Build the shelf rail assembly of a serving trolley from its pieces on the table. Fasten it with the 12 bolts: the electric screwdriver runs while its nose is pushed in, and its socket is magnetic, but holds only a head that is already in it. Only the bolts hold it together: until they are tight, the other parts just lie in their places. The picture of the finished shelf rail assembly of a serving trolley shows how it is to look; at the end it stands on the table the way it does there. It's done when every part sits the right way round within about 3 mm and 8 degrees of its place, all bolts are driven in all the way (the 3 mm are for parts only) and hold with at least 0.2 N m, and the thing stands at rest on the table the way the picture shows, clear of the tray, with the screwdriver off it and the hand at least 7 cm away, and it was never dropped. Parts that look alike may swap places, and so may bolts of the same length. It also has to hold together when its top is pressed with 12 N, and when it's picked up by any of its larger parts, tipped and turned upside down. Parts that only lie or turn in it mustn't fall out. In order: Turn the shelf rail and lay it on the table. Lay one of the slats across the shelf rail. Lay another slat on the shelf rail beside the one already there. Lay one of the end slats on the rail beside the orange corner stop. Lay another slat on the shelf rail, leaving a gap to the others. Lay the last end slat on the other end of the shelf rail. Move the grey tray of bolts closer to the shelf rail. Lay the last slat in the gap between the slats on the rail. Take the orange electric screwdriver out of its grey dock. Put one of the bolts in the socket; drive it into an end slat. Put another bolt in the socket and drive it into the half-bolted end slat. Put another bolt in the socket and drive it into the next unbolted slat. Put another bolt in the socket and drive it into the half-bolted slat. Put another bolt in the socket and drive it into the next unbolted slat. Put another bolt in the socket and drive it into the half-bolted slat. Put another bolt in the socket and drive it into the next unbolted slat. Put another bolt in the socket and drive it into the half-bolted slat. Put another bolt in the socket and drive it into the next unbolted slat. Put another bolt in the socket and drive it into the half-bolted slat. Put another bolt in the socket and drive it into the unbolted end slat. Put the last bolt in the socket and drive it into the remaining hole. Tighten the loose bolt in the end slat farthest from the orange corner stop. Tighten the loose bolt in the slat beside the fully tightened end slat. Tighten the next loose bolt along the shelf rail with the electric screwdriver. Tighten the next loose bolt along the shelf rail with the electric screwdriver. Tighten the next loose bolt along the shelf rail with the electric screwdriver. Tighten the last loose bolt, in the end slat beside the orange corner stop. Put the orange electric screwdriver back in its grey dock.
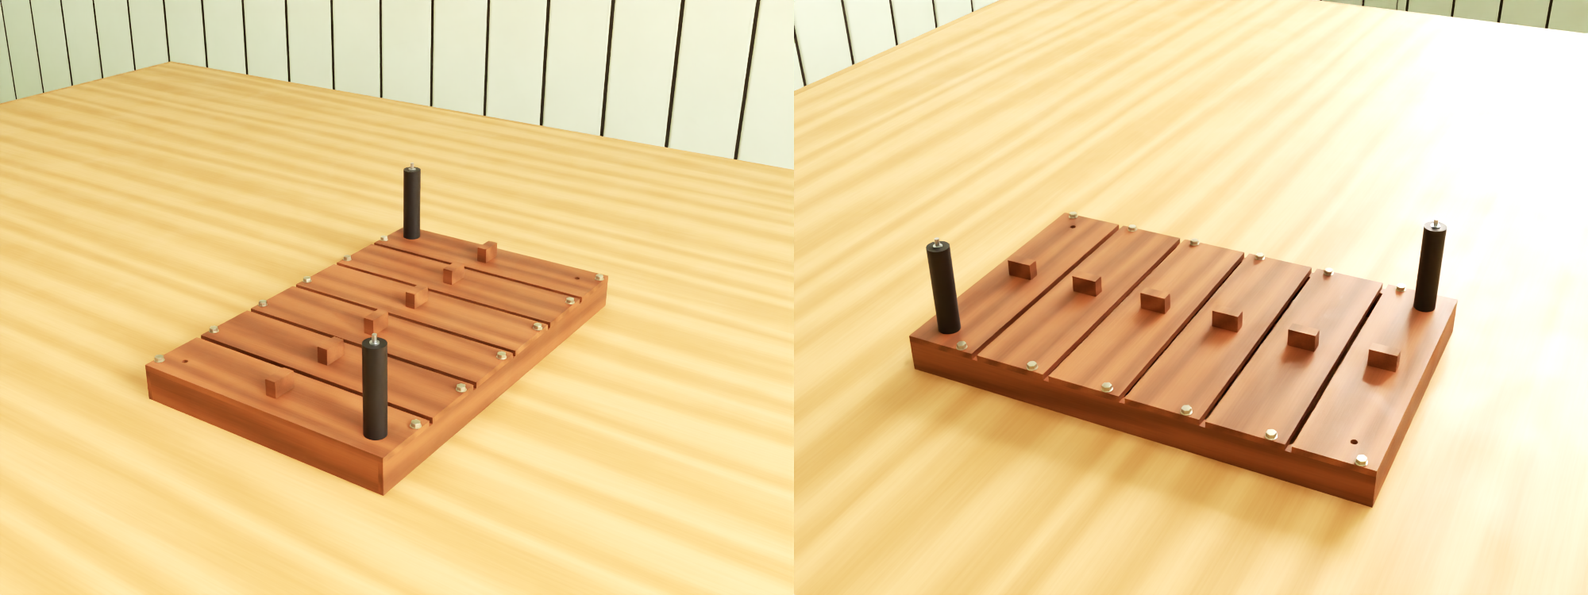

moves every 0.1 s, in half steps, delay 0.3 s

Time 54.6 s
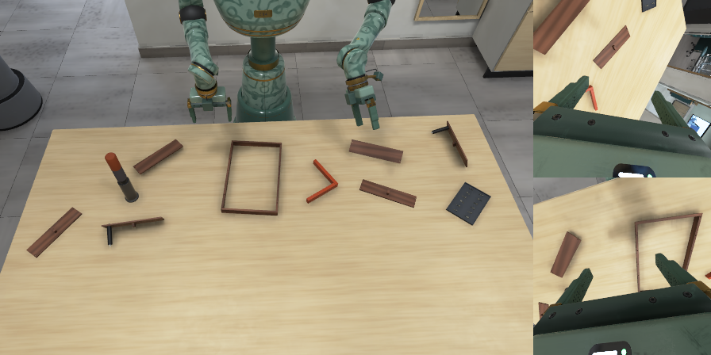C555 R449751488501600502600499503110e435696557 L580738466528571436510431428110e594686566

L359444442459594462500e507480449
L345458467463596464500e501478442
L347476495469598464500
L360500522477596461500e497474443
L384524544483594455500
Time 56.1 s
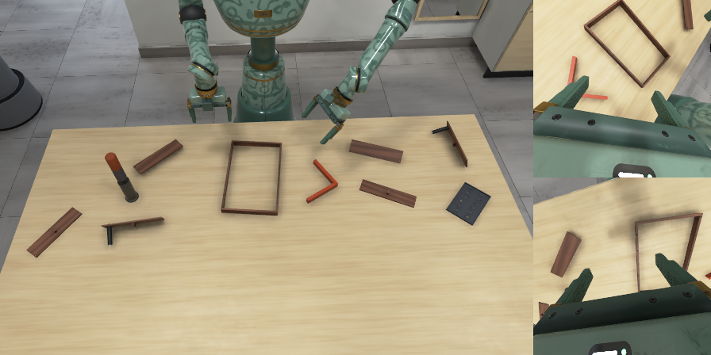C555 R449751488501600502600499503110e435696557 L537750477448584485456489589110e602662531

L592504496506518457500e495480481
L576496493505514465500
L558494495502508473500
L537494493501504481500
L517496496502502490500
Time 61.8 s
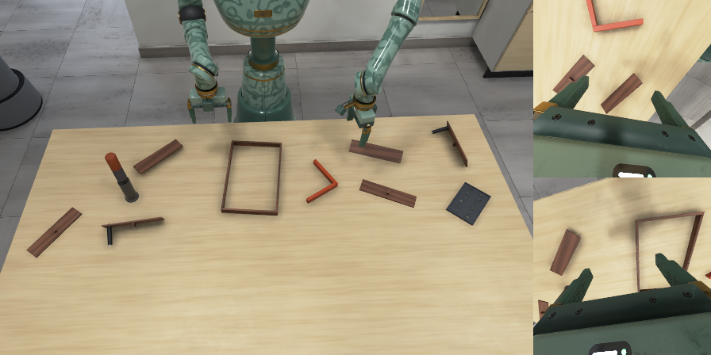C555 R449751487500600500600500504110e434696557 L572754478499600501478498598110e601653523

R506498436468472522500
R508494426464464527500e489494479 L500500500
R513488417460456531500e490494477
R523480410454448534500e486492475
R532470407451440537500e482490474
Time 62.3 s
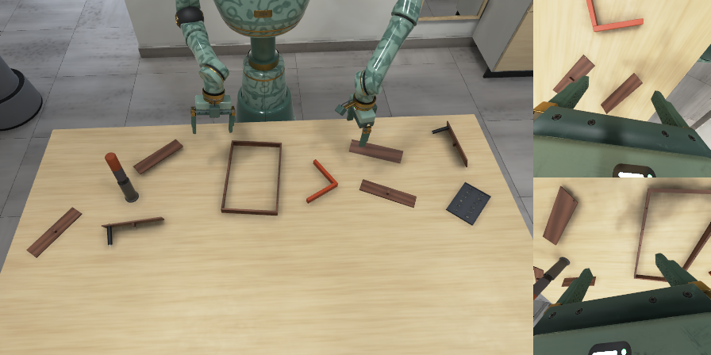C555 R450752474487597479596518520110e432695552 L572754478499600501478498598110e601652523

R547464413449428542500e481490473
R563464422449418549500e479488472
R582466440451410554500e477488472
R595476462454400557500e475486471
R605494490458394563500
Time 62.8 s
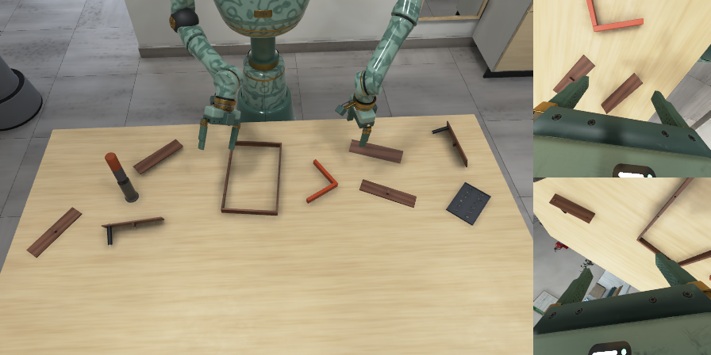C555 R457746449480573435566560546110e429693545 L572755478499600501478498598110e601653523

R601520521463388567500e473482470
R590546550469384572500
R573558572475384574500e470478467
R550556580476384572500
R527542578477386568500
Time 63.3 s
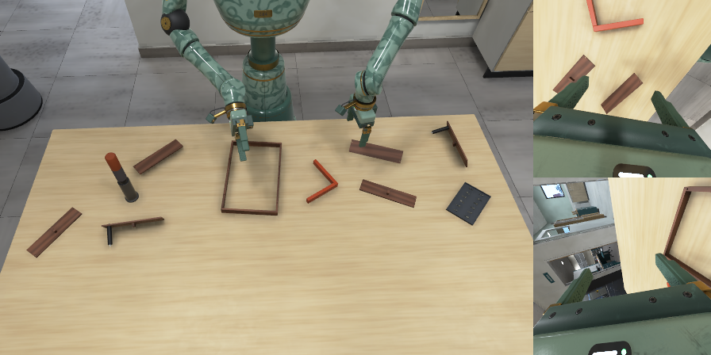C555 R482742440524541412478591536110e423689536 L572755478499600501478498598110e601653523

R503528570481390565500e465448441
R475516559483398564500e467442442
R446514550488406564500
R415514540490416565500e469440449
R394512529494426564500e470444460
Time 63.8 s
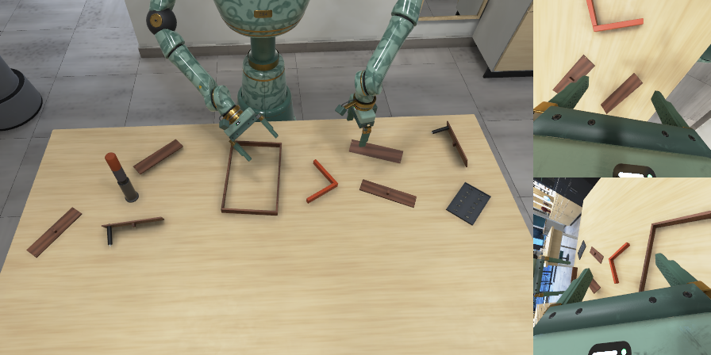C555 R495754459567557453426554461110e415680525 L572754478499600501478498598110e601653523

R381506518497436561500
R377498507499446558500e478448470
R379494502498456553500
R391488498501466548500e484460481
R405484495502474539500
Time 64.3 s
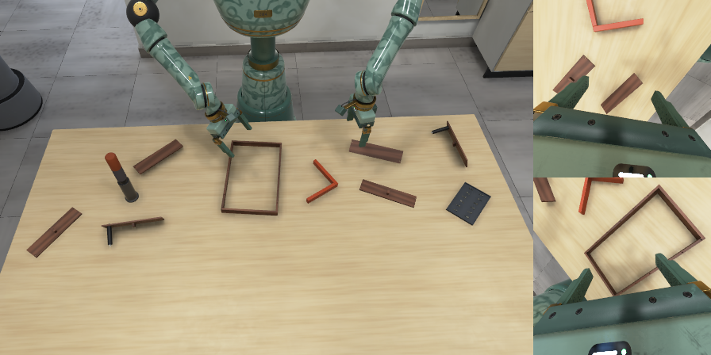C555 R474758469544589490455512411110e407665514 L572755478499600501478498598110e601653523

R422484495502480533500
R442486494501486524500
R465490497500492515500e496492499
R485496500
hold
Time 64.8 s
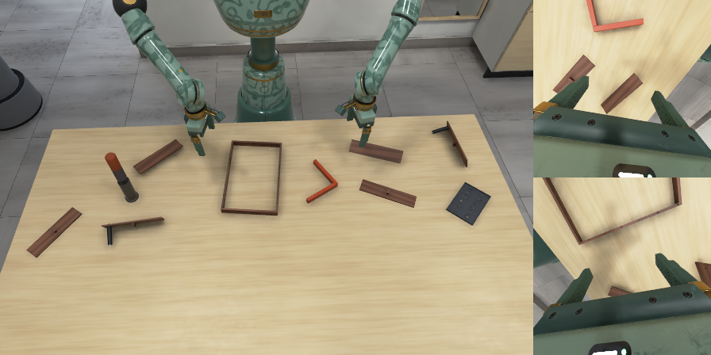C555 R446756469508600498482499402110e403655509 L572755478499600501478498598110e601653523

hold
hold
hold
hold
hold
hold
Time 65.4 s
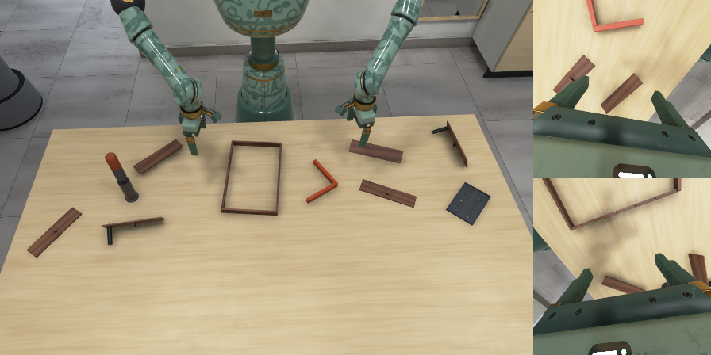C555 R442755469501600498485498401110e402654509 L572755478499600501478498598110e601653523

L500498500e507504503
R500498500
hold
R500496500e493500497 L500496500e508504501
hold
Re489508496 Le513508501
hold
R499500502e488510497 Le513510501
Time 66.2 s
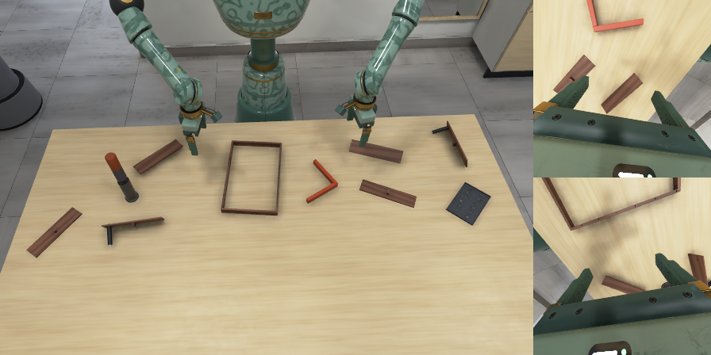C555 R442755468501600498485498401110e401654508 L572754478499600501478499598110e602654523

Le514510501
hold
Re489510496 Le514510501
R500498500e486514497 Le516514502
Re483516495 Le518518503
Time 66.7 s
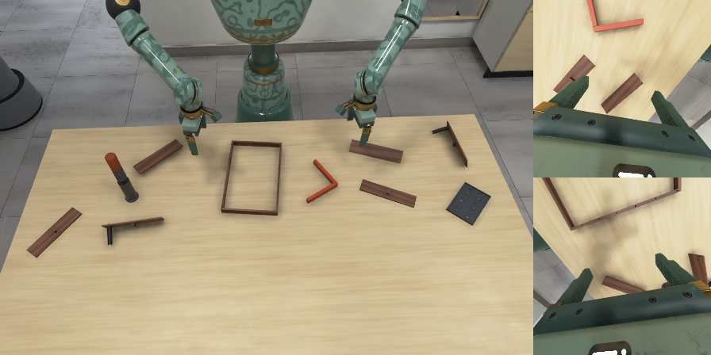C555 R442755469501600498485498401110e398656508 L572754478499600501478499598110e605656524

Re484512496 Le516514502
Re486514497 Le514514501
Re486516497 Le514516501
Re486516497 Le514518503
Re486516497 L500498500e514520503
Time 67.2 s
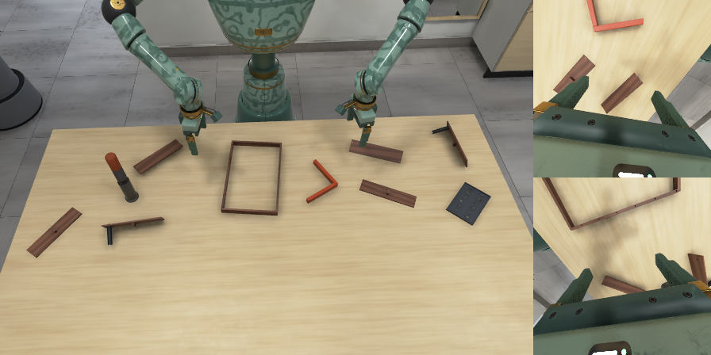C555 R442755469501600498485498401110e394659507 L572754478499600501478499598110e609659524

Re486518497 Le514520503
Re486520497 Le514520503
Re486520497 Le514522503
Re486520497 Le514522503
Re486522497 Le514524503
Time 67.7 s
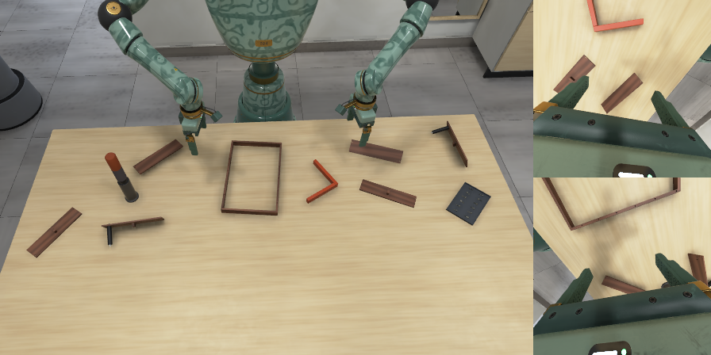C555 R442755469501600498485498401110e390664506 L572754478499600501478499598110e613664525

Re486522497 Le514524503
Re486524497 Le512526503
R500498500e486524497 Le512526503
Re489524496 Le512528503
Re489524496 Le512528503
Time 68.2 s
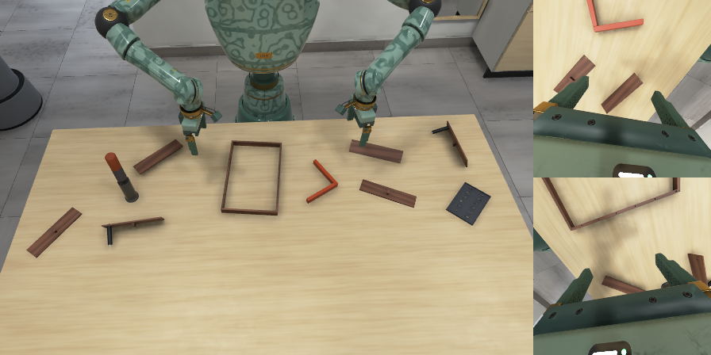C555 R442755469501600498485498401110e386669506 L572754478499600501478499598110e616670526

Re489524496 Le511528500
Re489526496 Le511528500
Re489526496 Le511530500
Re490526494 Le511530500
Re490526494 Le511530500
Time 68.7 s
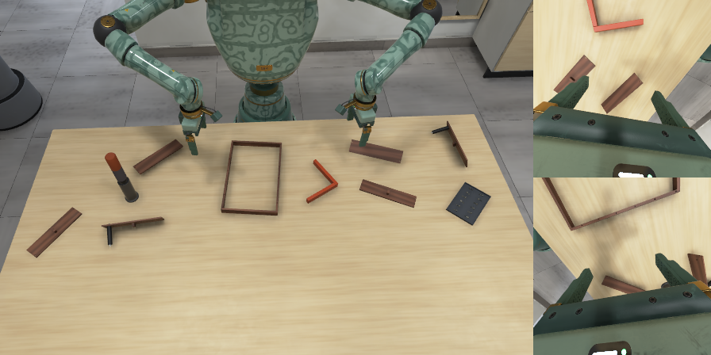C555 R442755469502600498485498401110e383676505 L572754478499600501478499598110e620678527

Re491526494 Le509532499
Re491526494 L499500502e510532497
R499500502e491526494 Le508530497
Re491526494 Le508530497
Re494526493 Le508530497
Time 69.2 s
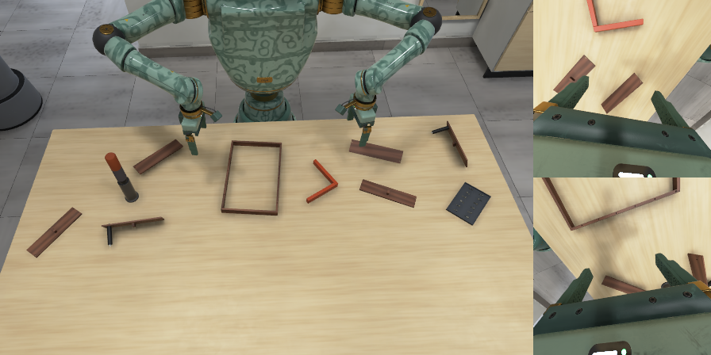C555 R442755468502600498485498401110e380683505 L572754478499600501478499598110e622686527

Re494524493 Le506528496
Re496524494 Le506528496
Re496524494 Le504528495
Re497522492 Le504526495
Re497522492 Le504526495
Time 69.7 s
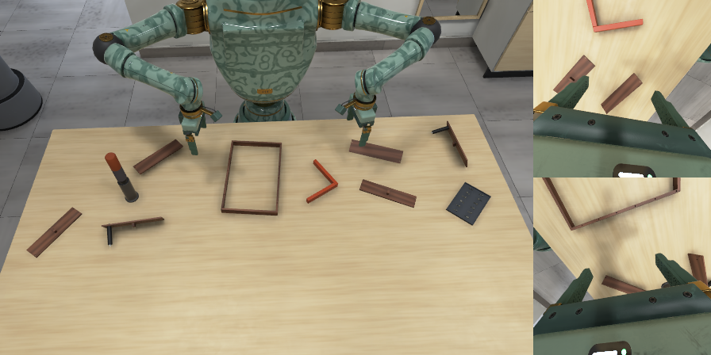C555 R442755469501600498485498401110e378689503 L572754478499600501478499598110e624694526

R500502500e498522493 L500502500e504526495
Re498520495 Le502524494
Re498518495 Le502520494
Re498518493 Le502520494
L500502500e502520494
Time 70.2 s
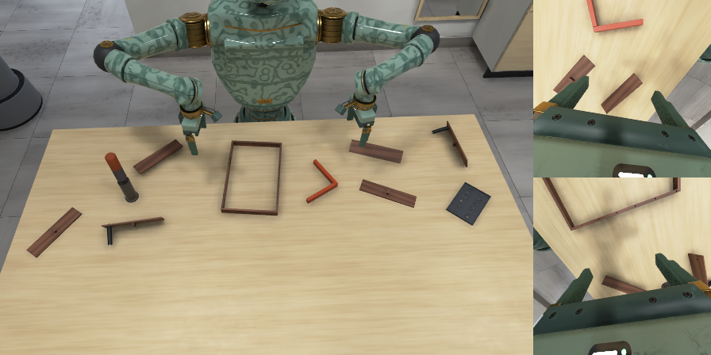C555 R442755468501600498485498401110e376696502 L572754478499600501478499598110e626701525

Re500516496
R501500503 Le501516496
hold
Le502520494
hold
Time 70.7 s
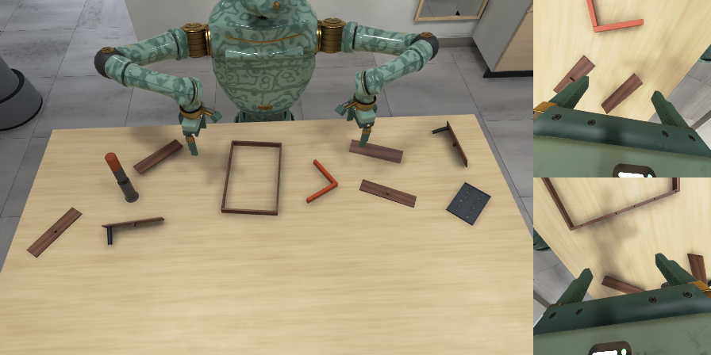C555 R442755468501600498485498401110e376700501 L572754478499600501478498598110e626705524

L499502502
R499498502 Le501508498
hold
hold
hold
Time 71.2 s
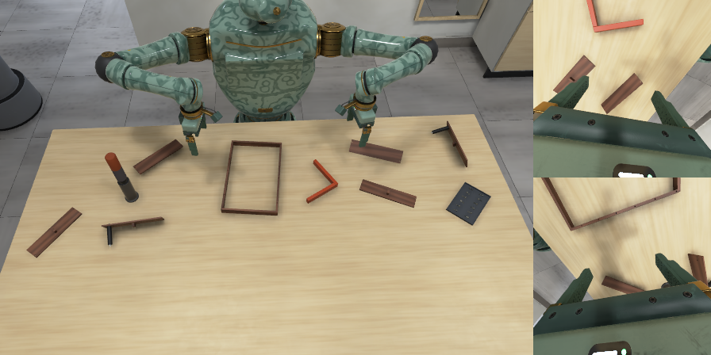C555 R442755468501600498485498401110e375703500 L572754478499600501478498598110e626708523

hold
hold
hold
hold
hold
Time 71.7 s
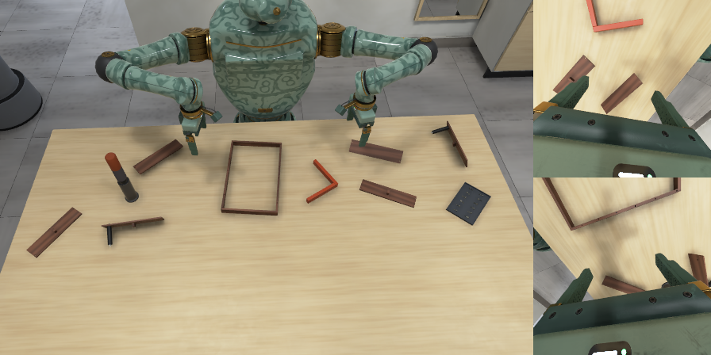C555 R442755469501600498485498401110e375703500 L572754478499600501478498598110e626710523

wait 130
R504500501
R513502501500506500500
R527508498500516500460
R544518492500528500460
R561524487500540500460
R581530485500552500460
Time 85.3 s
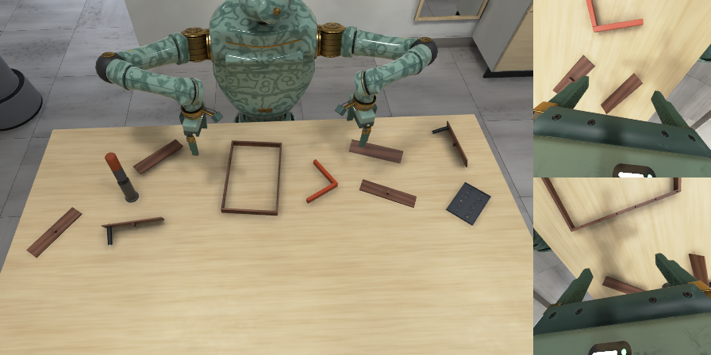C555 R443755469501600498484498401110e376703499 L572755478499600502478498598110e626710523

R594532485500558500465
R595534488500560500500
R594534490498558499500
R594532490498556499500
R594530490499556497500
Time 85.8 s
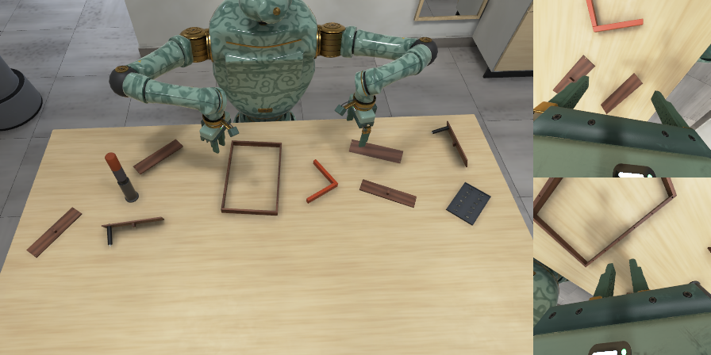C555 R461762464500600498447499415026e390707485 L572755478499600502478498598110e626710523

R590530490499558497500
R586530489498558499500
R591534487498560499500
R592534485498558499500
R581530487498552499500
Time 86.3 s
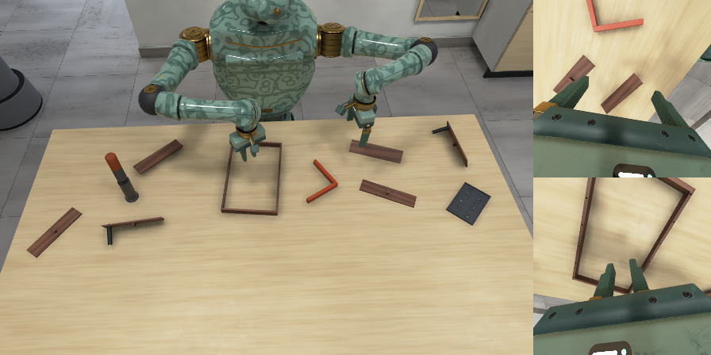C555 R485771461499600499411499454026e413715474 L572755478499600502478498598110e626710523

R562522490498540499500
R542514493498526499500
R525508497499516497500
hold
hold
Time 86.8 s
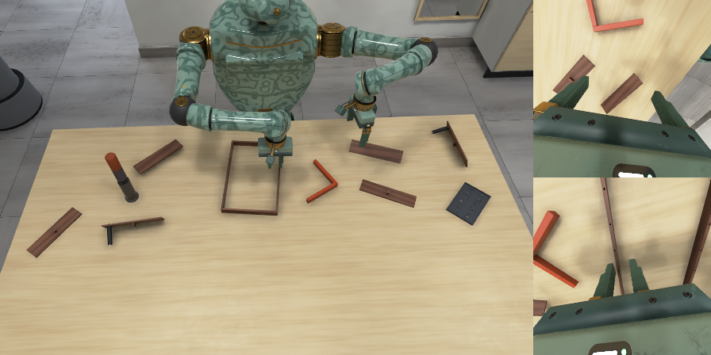C555 R506779456498600499400498500026e434723471 L572755478499600502478498598110e626710523

hold
hold
hold
hold
hold
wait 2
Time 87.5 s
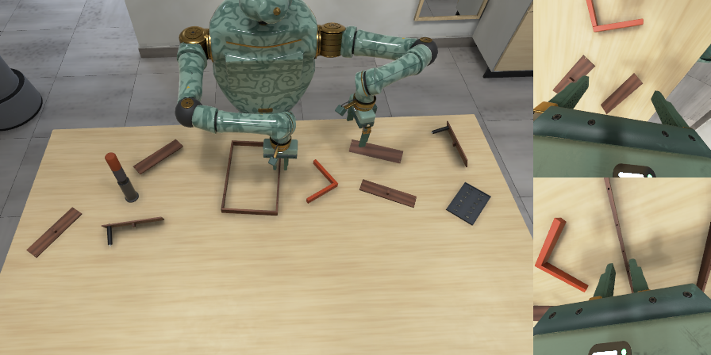C555 R510780456499600499400499507026e437724471 L572755478499600502478498598110e626710523

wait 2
R500500500
R499506502
R499512504
R499522504
R499532504
R498538506
R498540506499500502500
R499536504
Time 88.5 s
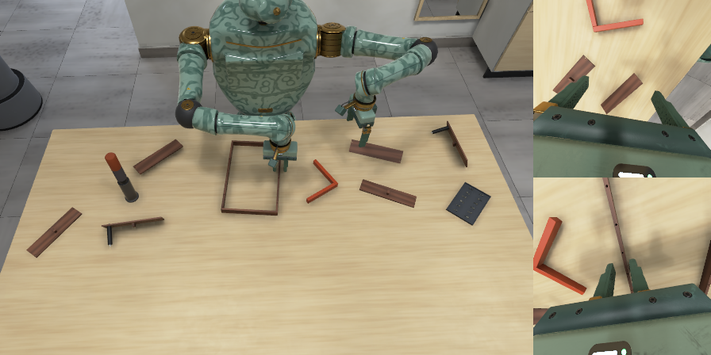C555 R509784456499600499400499507026e437726471 L572755478499600502478498598110e626710523

R499530504
R497524501
R498518499
R497514501
R499510502
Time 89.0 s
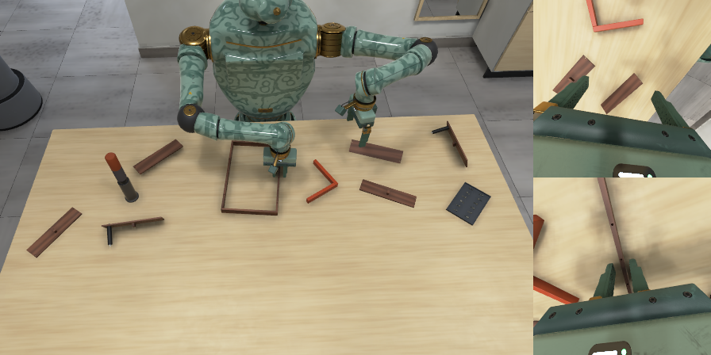C555 R509794457498600499400499507026e437732472 L572755478499600502478498598110e626710523

hold
R500500500
R499498502500500500474
hold
hold
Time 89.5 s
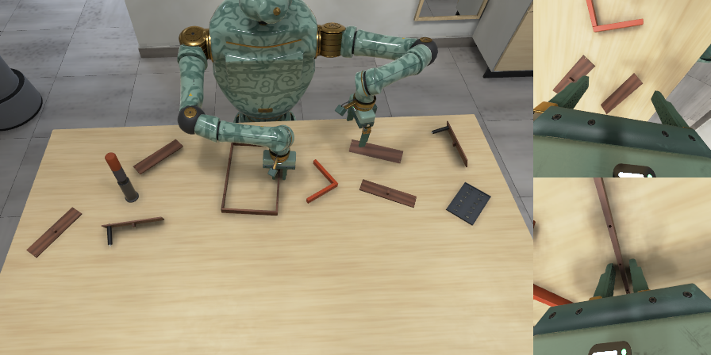C555 R509797457498600499400499507026e437734472 L572755478499600502478498598110e626710523

hold
hold
hold
R500500500
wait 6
R500498500
R500496500
R498490499
R494482498500508500500
R489476496500518500500
R475478492500532500500
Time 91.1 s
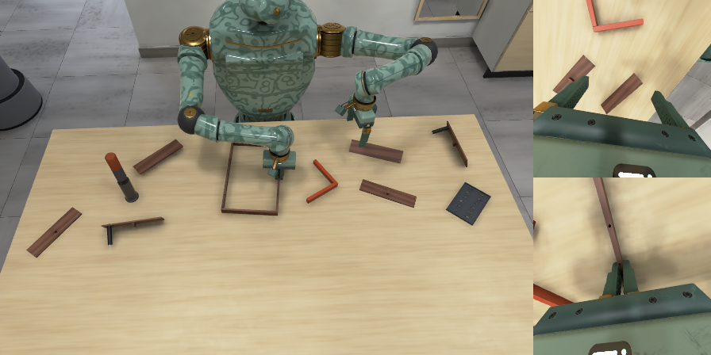C555 R509796457499600499400499507006e437734472 L572755478499600502478498598110e626710523

R462482487500546500500
R451488483500562500500
R442494477501574503500
R437496475501582503500
R435498474500584500500e448522512
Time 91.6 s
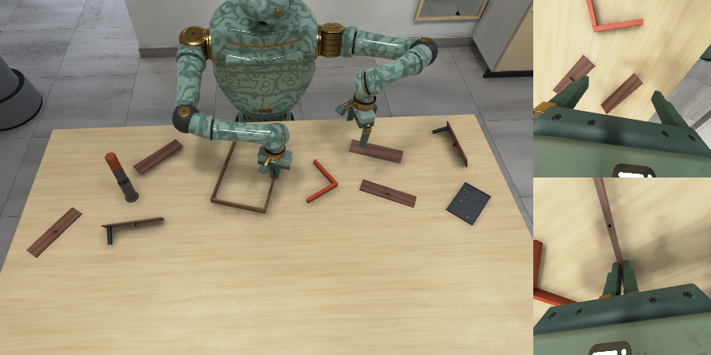C555 R503791455499600499405500530006e432732472 L572755478499600502478498598110e626710523

R437498475500582500500
R439496476500580500500
R446500479499572502500
R452506481501560503500
R465512486502542501500
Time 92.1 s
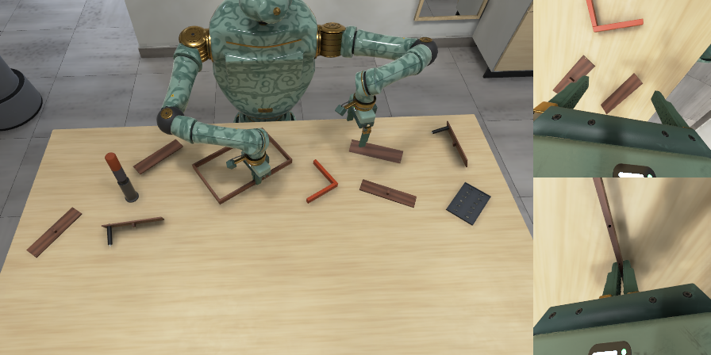C555 R486791448499600500450499587006e418737475 L572755478499600501478498598110e626710523

R480518492500524500500
R491520496499510502500
R496518499
R499514502
R501510503501500498500
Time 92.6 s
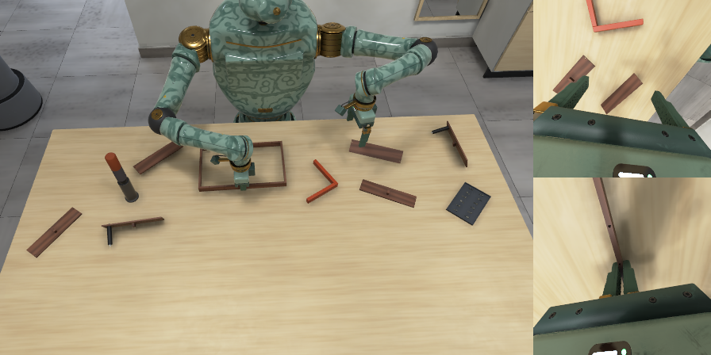C555 R475793444499600501496499600006e411741478 L572755478499600502478498598110e626710523

R501504503
R500502500
hold
hold
hold
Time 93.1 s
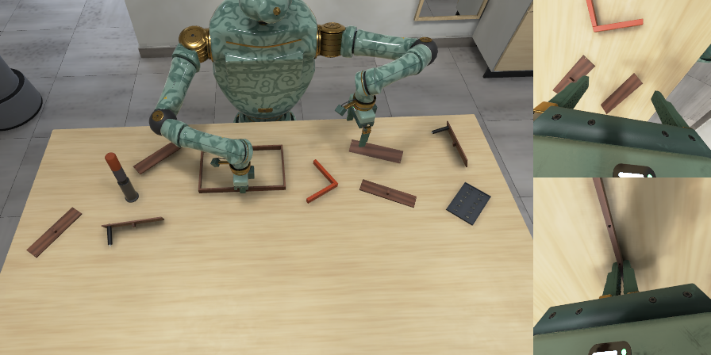C555 R474797444499600501497499600006e411743478 L572755478499600501478498598110e626710523

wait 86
R499504502500500500520 L503500499
L507506492500494500500
R500502500 L515514484500486500460
R500494500 L526526474498476499460
R499486502 L539536462498468499460
R499480502 L551544447500458500460
R497474503 L559552437500450500462
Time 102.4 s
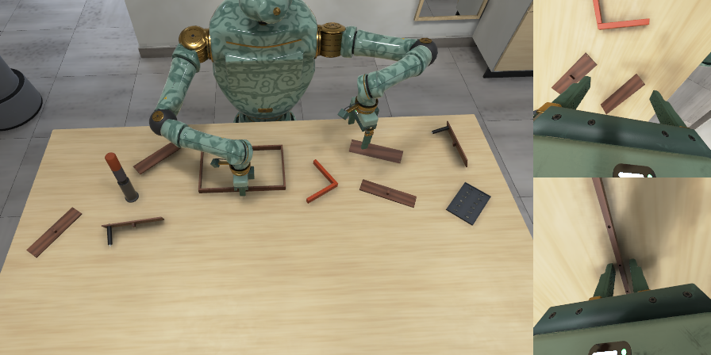C555 R474797444499600501497499600026e411743478 L574757475499600501472498596089e626710523

R484470507 L560556435499448497500
R470466512 L558556435499448497500
R445464519 L558554435498448499500
R424466528 L558554435498450499500
R410470533 L552548443496454499500
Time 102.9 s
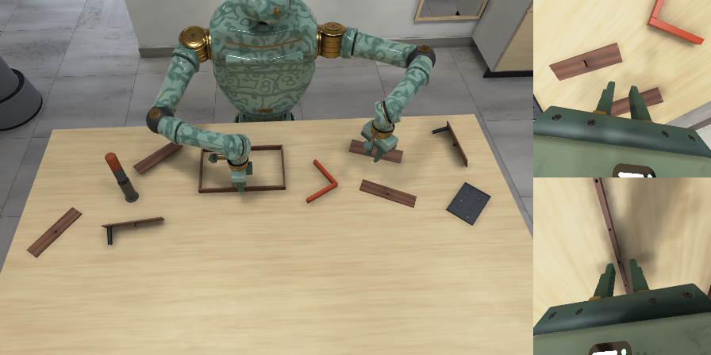C555 R472791445499600501497499600026e409740478 L587770460499600502435498576026e626715521

R406472536 L541538456496462499500
R406472536 L530528469498474499500
R408470537 L519518479498484499500
R414470539 L508508490499492497500
R415470540
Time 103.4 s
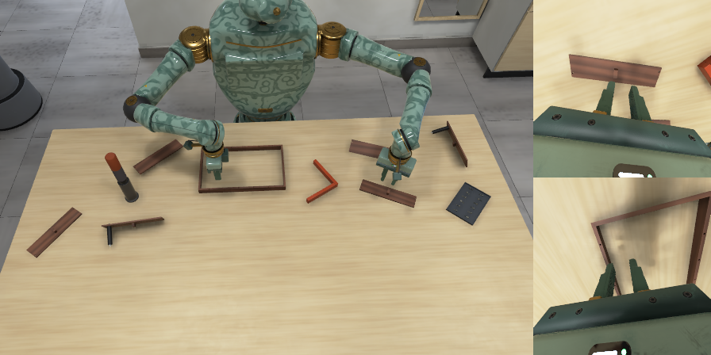C555 R451783452499600500497500600026e390735486 L600783444499600501410498545026e622721513

R411470540
R407470539
R414472533
R428478525
R450486517
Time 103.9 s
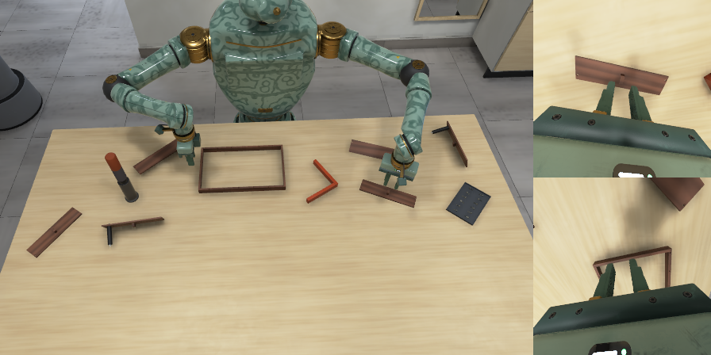C555 R428775463499600500497499600026e372729503 L601785442500600501408499540026e621722511

R472492511
R488496504
hold
hold
hold
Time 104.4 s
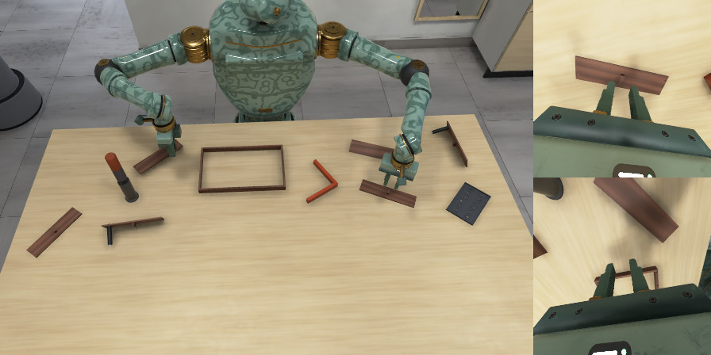C555 R414771468499600501497499600026e363724518 L601785442500600501408499540026e621722511

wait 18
L500504500
L500512500
L500522500499498502500
L500528500
L502532501
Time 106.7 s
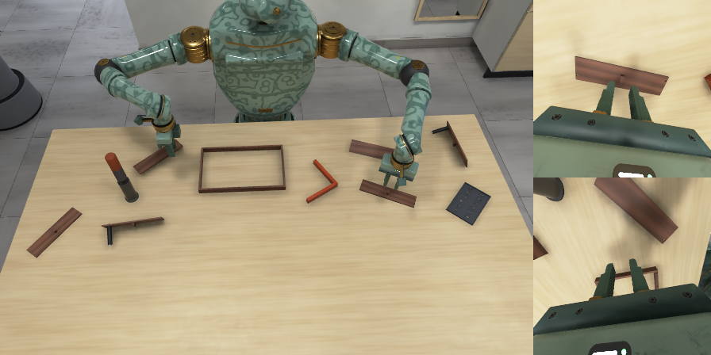C555 R413771467499600501497499600026e363724518 L601785442500600500408500540026e621722511

L501534503
L500528500
L500518500
L500510500
L502504501
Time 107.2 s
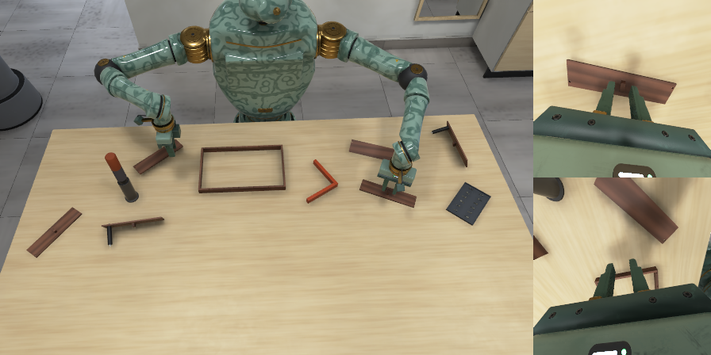C555 R414771467499600501497499600026e363724518 L602793442499600500408499539026e620726511

L502502501
hold
hold
L500498500500500500474
hold
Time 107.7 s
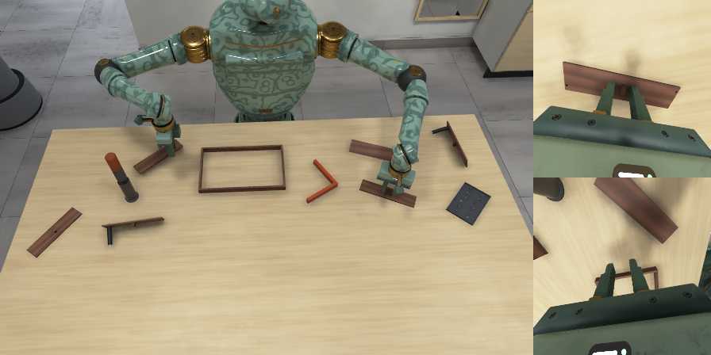C555 R414771467499600501497499600026e363724518 L602796442499600500408499539026e620727510

hold
hold
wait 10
L499494502
L499488502
L492480503
